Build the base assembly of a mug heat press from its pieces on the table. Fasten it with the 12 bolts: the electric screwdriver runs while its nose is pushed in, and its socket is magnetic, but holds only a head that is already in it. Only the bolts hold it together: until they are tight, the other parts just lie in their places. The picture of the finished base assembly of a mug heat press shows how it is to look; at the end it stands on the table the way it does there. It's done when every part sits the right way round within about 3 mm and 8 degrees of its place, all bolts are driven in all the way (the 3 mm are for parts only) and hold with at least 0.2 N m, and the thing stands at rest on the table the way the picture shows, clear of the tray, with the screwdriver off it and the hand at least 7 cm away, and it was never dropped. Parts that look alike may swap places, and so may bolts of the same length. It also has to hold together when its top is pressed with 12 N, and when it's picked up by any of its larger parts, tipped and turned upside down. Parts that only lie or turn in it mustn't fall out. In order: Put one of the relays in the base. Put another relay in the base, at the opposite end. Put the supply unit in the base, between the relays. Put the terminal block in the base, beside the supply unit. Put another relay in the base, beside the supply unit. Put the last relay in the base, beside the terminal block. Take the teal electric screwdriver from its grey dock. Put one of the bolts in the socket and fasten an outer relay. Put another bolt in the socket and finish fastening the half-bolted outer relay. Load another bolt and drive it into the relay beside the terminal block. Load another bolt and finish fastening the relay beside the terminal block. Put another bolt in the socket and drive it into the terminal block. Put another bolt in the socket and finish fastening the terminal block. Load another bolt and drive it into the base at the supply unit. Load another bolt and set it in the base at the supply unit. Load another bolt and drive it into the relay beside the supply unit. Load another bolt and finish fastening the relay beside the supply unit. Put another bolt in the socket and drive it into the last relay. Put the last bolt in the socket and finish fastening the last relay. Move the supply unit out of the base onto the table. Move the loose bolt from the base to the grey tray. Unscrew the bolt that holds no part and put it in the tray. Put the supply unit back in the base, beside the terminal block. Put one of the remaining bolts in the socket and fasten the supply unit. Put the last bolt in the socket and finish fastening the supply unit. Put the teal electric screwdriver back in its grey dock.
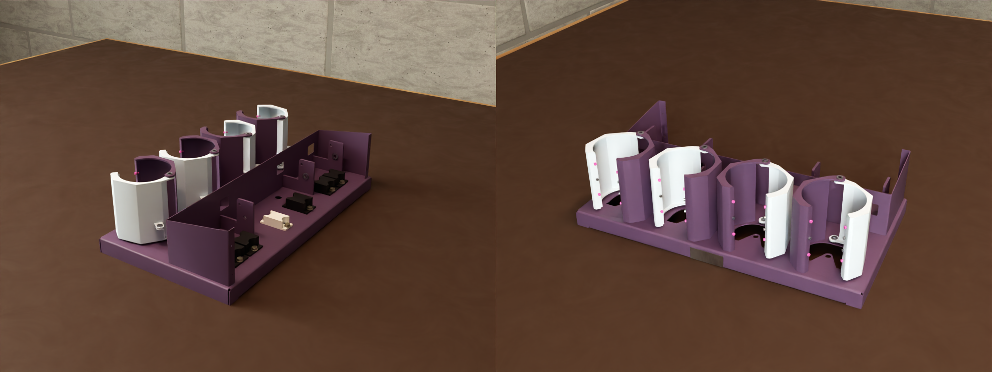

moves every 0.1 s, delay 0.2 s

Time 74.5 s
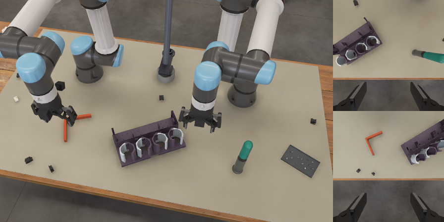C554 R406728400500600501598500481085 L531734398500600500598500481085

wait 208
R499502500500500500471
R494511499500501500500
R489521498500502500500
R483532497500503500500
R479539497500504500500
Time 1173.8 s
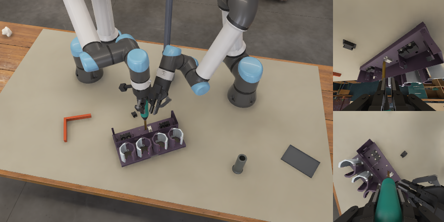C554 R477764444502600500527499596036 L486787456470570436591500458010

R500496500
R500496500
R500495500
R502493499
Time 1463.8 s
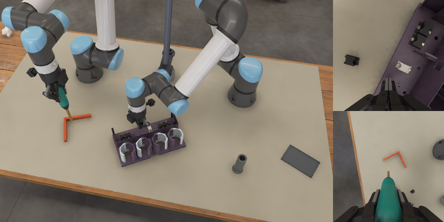C554 R398733435502600500527499596036 L470804446501600501571500429000

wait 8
L500501500
L500502500
L500502500
hold
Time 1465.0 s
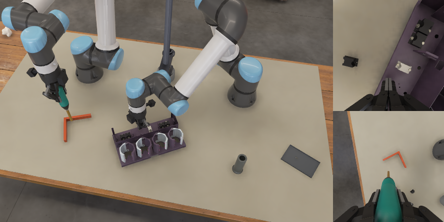C554 R398733435502600500527499596036 L470804446500600501570500428000

L500501500
hold
L500501500
L500501500
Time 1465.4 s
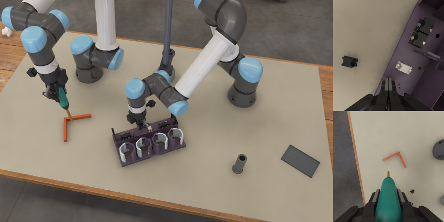C554 R398733435502600500527499596036 L470805446500600500570500428000

hold
L500501500
hold
hold
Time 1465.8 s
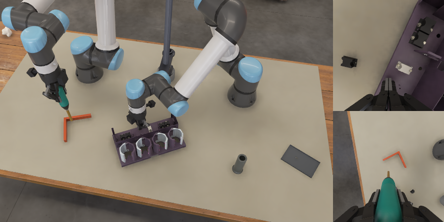C554 R398733435502600500527499596036 L470805446501600501570500428000

L500500500
hold
hold
hold
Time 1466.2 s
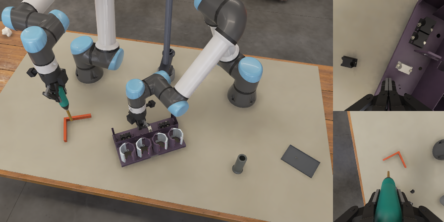C554 R398733435502600500527499596036 L470805446501600501570500428000

hold
hold
hold
hold
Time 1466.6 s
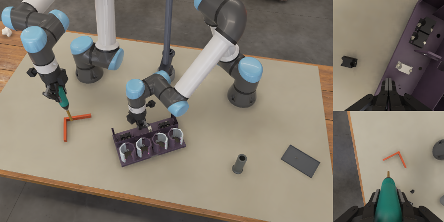C554 R398733435502600500527499596036 L470805446501600501570500428000

L500501500
hold
L500502500
L500503500
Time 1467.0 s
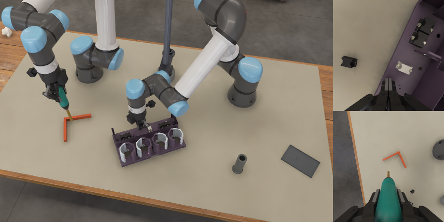C554 R398733435502600500527499596036 L470805446500600500570500428000

hold
L500504500
hold
hold
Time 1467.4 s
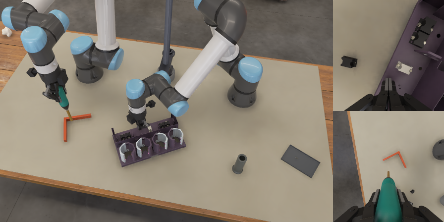C554 R398733435502600500527499596036 L470806446500600500570500428000

hold
hold
hold
hold
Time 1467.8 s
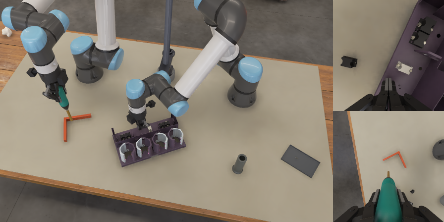C554 R398733435502600500527499596036 L470806446500600500570500428000

hold
hold
hold
hold
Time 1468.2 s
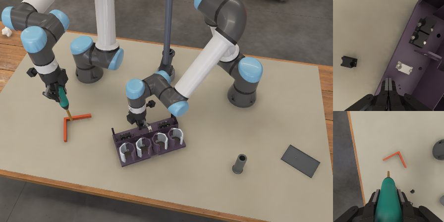C554 R398733435502600500527499596036 L470806446500600500570500428000

hold
hold
hold
hold
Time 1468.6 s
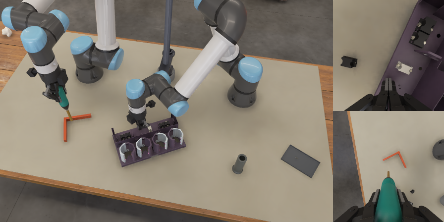C554 R398733435502600500527499596036 L470806446500600500570500428000

hold
hold
hold
hold
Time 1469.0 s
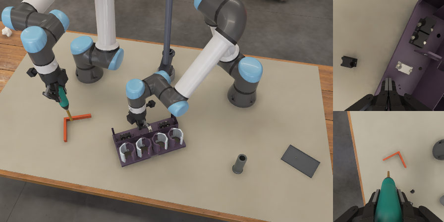C554 R398733435502600500527499596036 L470806446500600500570500428000

hold
hold
hold
hold
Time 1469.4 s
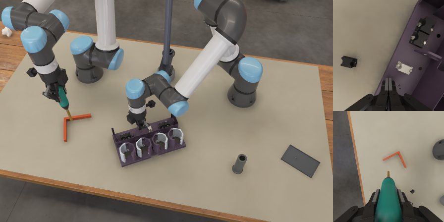C554 R398733435502600500527499596036 L470806446500600500570500428000

hold
hold
hold
hold
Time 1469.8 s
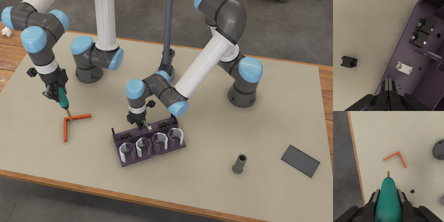C554 R398733435502600500527499596036 L470806446500600500570500428000

hold
hold
hold
hold
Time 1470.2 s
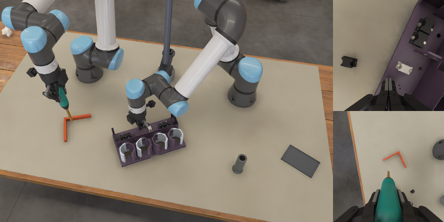C554 R398733435502600500527499596036 L470806446500600500570500428000

hold
hold
hold
hold
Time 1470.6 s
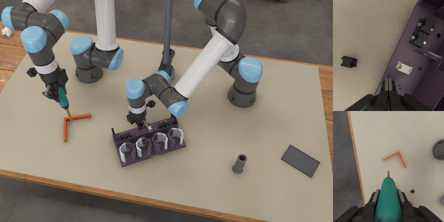C554 R398733435502600500527499596036 L470806446500600500570500428000

hold
hold
hold
L500505500
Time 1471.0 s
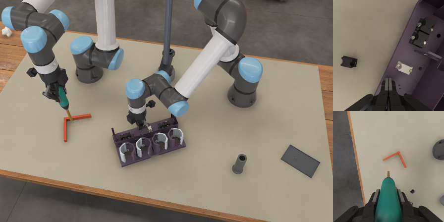C554 R398733435502600500527499596036 L470806446500600500570500428000

hold
L500506500
hold
L500507500
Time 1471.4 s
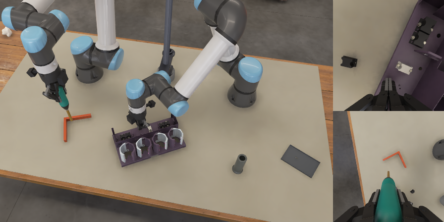C554 R398733435502600500527499596036 L470806446500600500570500428000

hold
L500507500500498500500
L500507500500496500500
L500507500500495500500
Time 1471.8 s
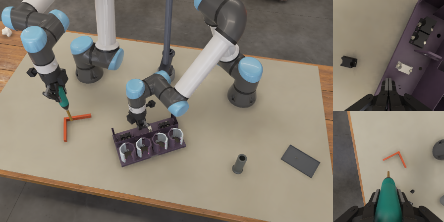C554 R398733435502600500527499596036 L470806446500600500570500428000

L500507500500495500500
L500507500500495500500
L500507500501495500500
L500507500501495499500
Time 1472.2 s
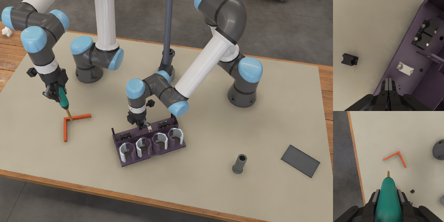C554 R398733435502600500527499596036 L470806446500600500574500433000

L500507501500496499500
L500508501500495500500
L501507501501495500500
L501507501501495500500
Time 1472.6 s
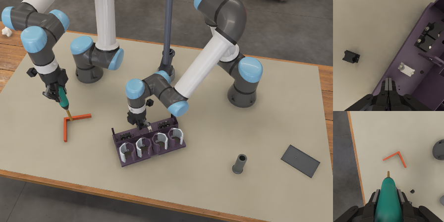C554 R398733435502600500527499596036 L470806446500600500578500438000

L501507501500496499500
L501507501500497499500
hold
hold
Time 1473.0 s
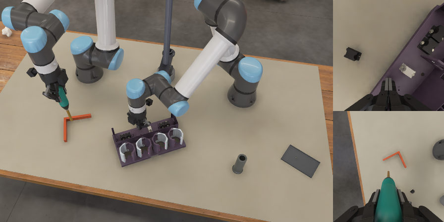C554 R398733435502600500527499596036 L470806446500600500582500443000

hold
hold
hold
hold
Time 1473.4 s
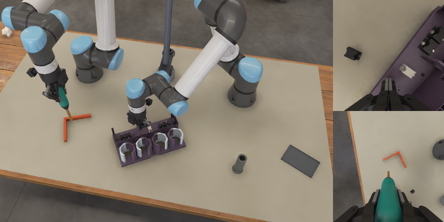C554 R398733435502600500527499596036 L470806446500600500583500444000

hold
hold
hold
hold
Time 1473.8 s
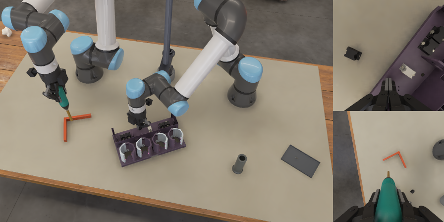C554 R398733435502600500527499596036 L470806446500600500583500444000

hold
hold
hold
hold
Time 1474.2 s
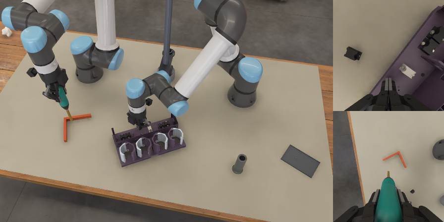C554 R398733435502600500527499596036 L470806446500600500583500444000

hold
hold
hold
hold
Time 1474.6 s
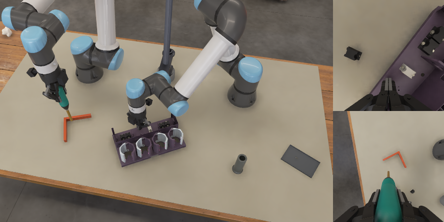C554 R398733435502600500527499596036 L470806446500600500583500444000

hold
hold
hold
hold
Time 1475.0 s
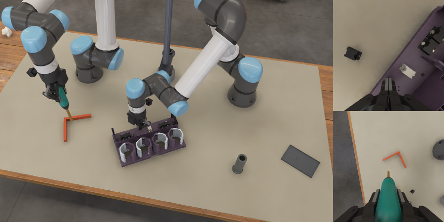C554 R398733435502600500527499596036 L470806446500600500583500444000

hold
hold
hold
hold
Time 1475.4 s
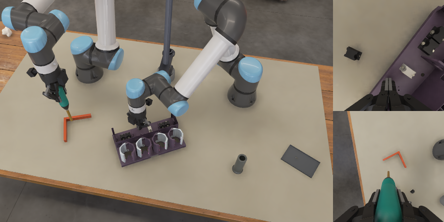C554 R398733435502600500527499596036 L470806446500600500583500444000

hold
hold
hold
hold
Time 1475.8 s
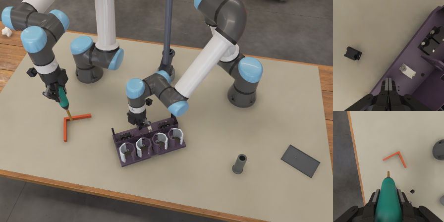C554 R398733435502600500527499596036 L470806446500600500583500444000

L501508501
L501509501
L501510501
L501511501502500499500
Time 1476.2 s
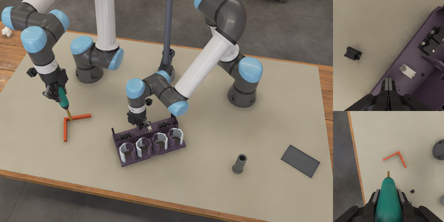C554 R398733435502600500527499596036 L470806446500600500583500444000

L501512500
hold
L501514500
hold
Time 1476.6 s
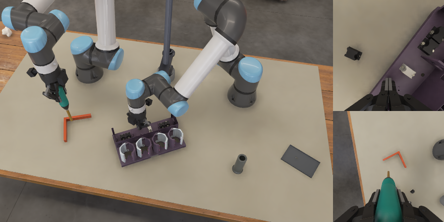C554 R398733435502600500527499596036 L470806446500600501583500444000

L501515500501499499500
L501515500501498499500
L501515501501497499500
L501515501501496499500
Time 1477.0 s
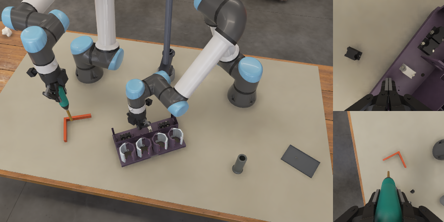C554 R398733435502600500527499596036 L470806446500600501583500445000

L501515501501496499500
L501515501501496499500
L501515501501496500500
L501515501501496500500
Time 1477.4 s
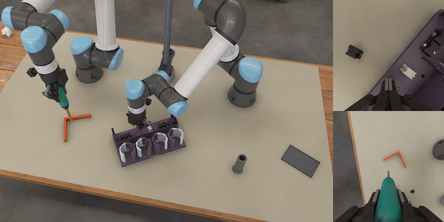C554 R398733435502600500527499596036 L469806446500600501586500448000

L501515501501496499500
L501515501501496499500
L501515501501497499500
hold
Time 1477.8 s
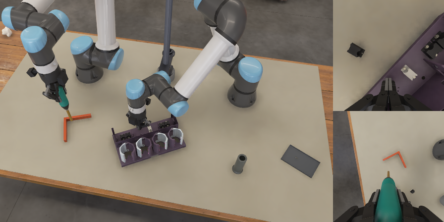C554 R398733435502600500527499596036 L469806446500600501588501453000

hold
hold
hold
hold
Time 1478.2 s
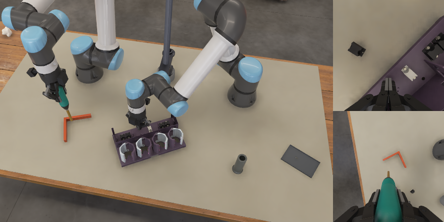C554 R398733435502600500527499596036 L469806446500600501589500455000

hold
hold
hold
hold
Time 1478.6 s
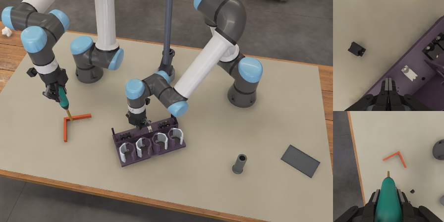C554 R398733435502600500527499596036 L469806446500600501589500455000

hold
hold
hold
hold
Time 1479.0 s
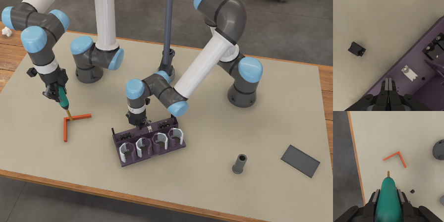C554 R398733435502600500527499596036 L469806446500600501589500455000

hold
hold
hold
hold
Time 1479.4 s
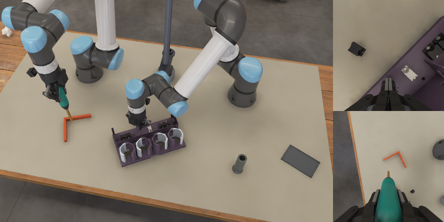C554 R398733435502600500527499596036 L469806446500600501589500455000

hold
hold
hold
hold
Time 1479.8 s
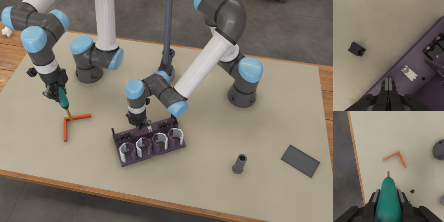C554 R398733435502600500527499596036 L469806446500600501589500455000

hold
hold
hold
hold
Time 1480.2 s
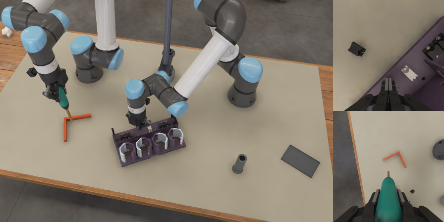C554 R398733435502600500527499596036 L469806446500600501589500455000

hold
hold
hold
hold
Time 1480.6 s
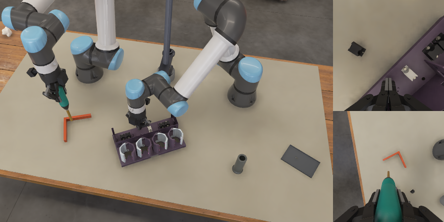C554 R398733435502600500527499596036 L469806446500600501589500455000

hold
hold
L502516501
L502517502
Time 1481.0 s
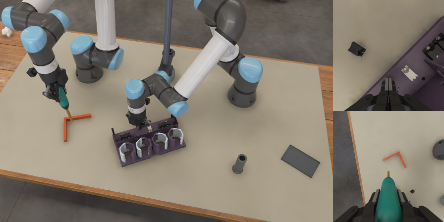C554 R398733435502600500527499596036 L469806446500600501589500455000

L502518502
L503519502
L503520502
L503521503
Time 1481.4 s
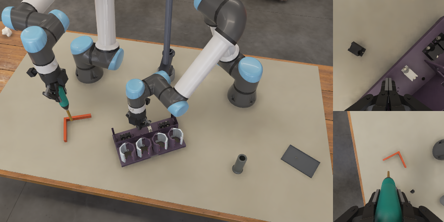C554 R398733435502600500527499596036 L469806446500600500589500455000

L503521503502498498500
L503521503503497498500
L503521503503496498500
L503521503502496499500
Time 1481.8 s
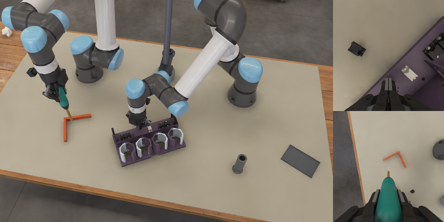C554 R398733435502600500527499596036 L469806446499600500590501456000

L503522503502496499500
L503522503502496498500
L503522503502496498500
L503522503502496498500
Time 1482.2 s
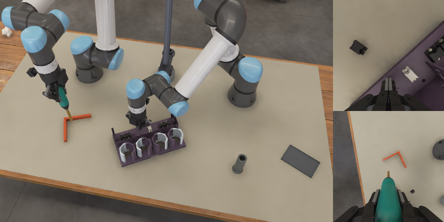C554 R398733435502600500527499596036 L469806446499600501592501460000

L503522503502496498500
L503522503502496498500
L503522503502497499500
hold
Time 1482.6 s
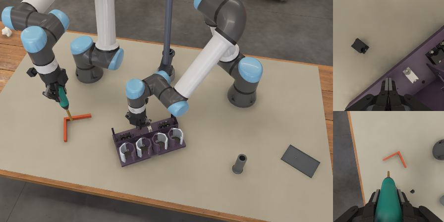C554 R398733435502600500527499596036 L469806446499600500594501465000

hold
hold
hold
hold
